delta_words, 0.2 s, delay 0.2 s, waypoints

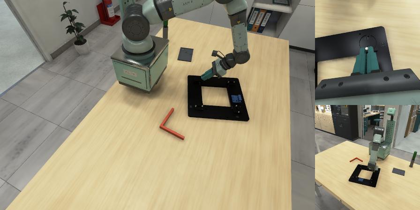R 266 686 734, -65 76 8, 10 -2 99, 6. Camera 743, -1 79 61, 100 1 0

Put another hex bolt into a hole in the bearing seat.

R down 3 ccw 1 close 1
